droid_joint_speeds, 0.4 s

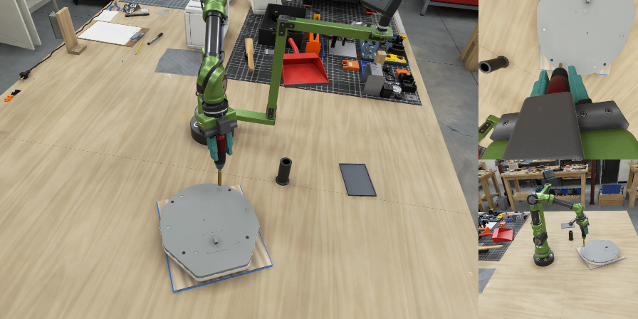R joints 11 -6 23 119 -5 63 -53, 328 105 215, 19 17 -97, 67 -74 0, 35. Camera 1027 251 896, -70 -10 -70, -18 98 5

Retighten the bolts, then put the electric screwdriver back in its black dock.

[-0.01, 0.03, -0.01, 0.14, 0.07, -0.19, 0.03, 0.71]
